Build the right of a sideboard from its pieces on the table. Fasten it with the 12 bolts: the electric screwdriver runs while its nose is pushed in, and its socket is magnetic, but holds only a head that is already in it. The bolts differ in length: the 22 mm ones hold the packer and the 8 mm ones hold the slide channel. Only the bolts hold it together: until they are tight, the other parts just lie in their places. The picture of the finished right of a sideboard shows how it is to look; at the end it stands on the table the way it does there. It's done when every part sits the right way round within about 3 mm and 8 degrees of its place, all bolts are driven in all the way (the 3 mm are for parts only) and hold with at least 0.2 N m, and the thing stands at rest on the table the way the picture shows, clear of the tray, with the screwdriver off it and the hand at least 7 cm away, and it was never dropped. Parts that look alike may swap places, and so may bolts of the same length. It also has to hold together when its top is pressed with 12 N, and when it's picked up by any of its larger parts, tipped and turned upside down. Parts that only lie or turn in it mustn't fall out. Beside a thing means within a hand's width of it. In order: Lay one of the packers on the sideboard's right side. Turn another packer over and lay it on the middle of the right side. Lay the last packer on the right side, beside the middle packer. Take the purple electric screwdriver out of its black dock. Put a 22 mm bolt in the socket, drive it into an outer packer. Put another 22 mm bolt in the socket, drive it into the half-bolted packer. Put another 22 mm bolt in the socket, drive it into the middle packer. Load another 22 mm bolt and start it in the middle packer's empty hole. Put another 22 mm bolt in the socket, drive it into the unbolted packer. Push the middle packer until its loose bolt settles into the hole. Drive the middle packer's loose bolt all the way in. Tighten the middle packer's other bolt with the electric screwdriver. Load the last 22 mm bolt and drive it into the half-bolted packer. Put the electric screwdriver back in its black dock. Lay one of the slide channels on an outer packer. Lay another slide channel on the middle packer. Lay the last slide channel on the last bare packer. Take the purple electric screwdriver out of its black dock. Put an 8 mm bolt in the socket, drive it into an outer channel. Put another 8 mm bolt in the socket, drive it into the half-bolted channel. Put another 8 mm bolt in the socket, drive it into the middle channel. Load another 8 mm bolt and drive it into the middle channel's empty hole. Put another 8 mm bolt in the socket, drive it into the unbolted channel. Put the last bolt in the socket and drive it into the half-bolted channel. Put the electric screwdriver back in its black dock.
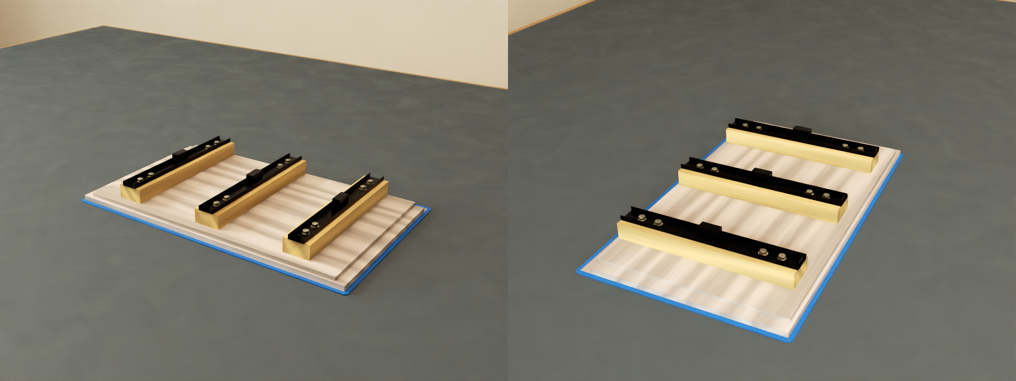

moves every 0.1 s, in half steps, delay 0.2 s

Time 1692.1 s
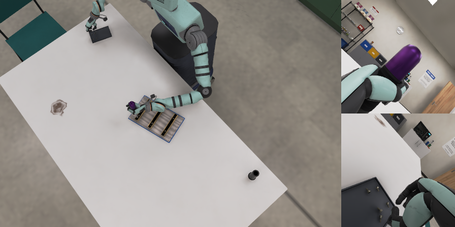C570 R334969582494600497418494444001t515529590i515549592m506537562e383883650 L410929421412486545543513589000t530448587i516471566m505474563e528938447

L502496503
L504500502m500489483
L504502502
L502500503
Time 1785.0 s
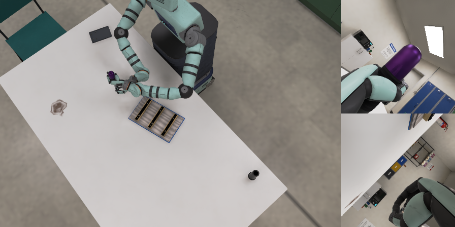C570 R386952460401508510490500400000t515534590i516542591m506537558e400913537 L385907466452476584584517552000t530448587i516471566m505474563e499918440

hold
hold
Rt500501499
hold
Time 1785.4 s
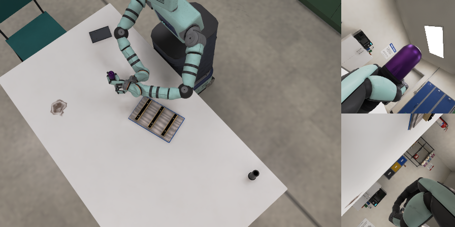C570 R386952460401508510490500400000t515534591i516542591m506537558e400913537 L385907466452476584584517552000t530448587i516471566m505474563e499918440

hold
hold
Lm500489483
Lt499489493
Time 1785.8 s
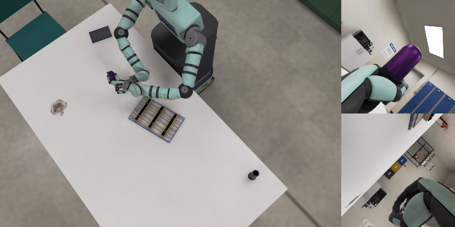C570 R386952460401508510490500400000t515534590i516542591m506537558e400913537 L385907466452476584584517552000t531448587i516471566m505474563e499918440

hold
hold
hold
hold
Lt498489493
hold
hold
hold
hold
hold
hold
Lt497489493
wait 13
Rt500502499
hold
hold
hold
hold
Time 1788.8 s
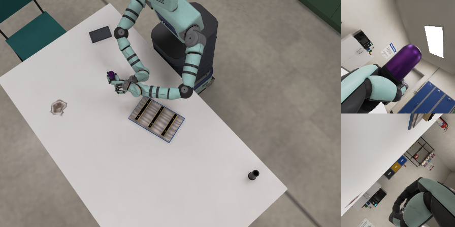C570 R386952460401508510490500400000t515534590i516542591m506537558e400913537 L385907466452476584584517552000t530448587i516471566m505474563e499918440

L498496504t498489492
L495496503
hold
hold
Lt498489494
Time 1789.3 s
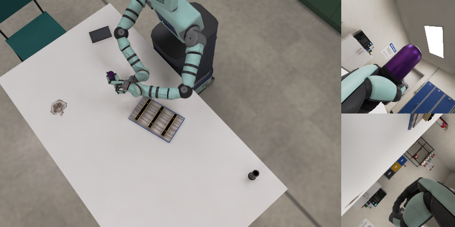C570 R386952460401508510490500400000t515534590i516542591m506537558e400913537 L384907466452476584584517552000t530447586i516471566m505474563e498918440

hold
hold
hold
hold
hold
hold
hold
hold
hold
Lt498488492
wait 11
Lt498488491
hold
hold
hold
hold
Lt498489493
hold
hold
hold
hold
Lt498489493
hold
hold
hold
Lm499488484
Lt498489493
hold
hold
Lm500488484
hold
hold
Lm501489484
hold
hold
L501498506
L502500508
hold
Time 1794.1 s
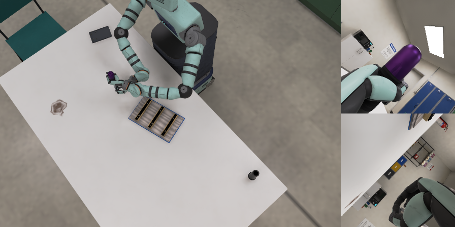C570 R386952460401508510490500400000t515534590i516542591m506537558e400913537 L384908466452476584584517552000t530447587i516471566m505474563e498918440

L502498503
L499498503
hold
L500496504
